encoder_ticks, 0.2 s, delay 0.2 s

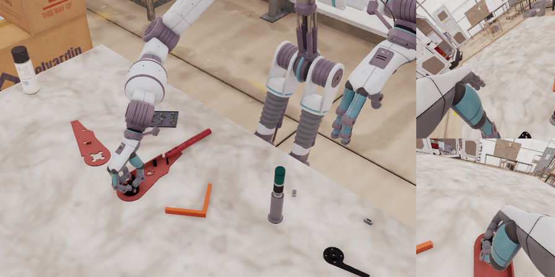R joints 49 30 -54 87 24 -55 67, 760 -72 787, 3 34 -94, 98 -18 -4, 0, tips 24 43 134, 27 69 136, 9 56 79. L joints 34 79 11 112 78 -89 19, 555 551 1314, 0 0 -100, -100 0 0, 119, tips 21 13 152, 30 -130 154, 6 -130 154. Torso joints 544. Base. Camera 1337 900 1970, -52 -54 -66, -70 71 -3
2604,2391,1429,3043,2325,1419,2815,0,24,43,134,27,69,136,9,56,79,2433,2944,2172,3317,2936,1032,2262,119,21,13,152,30,-130,154,6,-130,154,544,0,0,2048

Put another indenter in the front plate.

2606,2390,1420,3037,2323,1426,2821,0,25,49,131,28,64,133,9,56,79,2431,2944,2173,3316,2935,1032,2262,119,21,13,152,30,-130,154,6,-130,154,544,0,0,2048
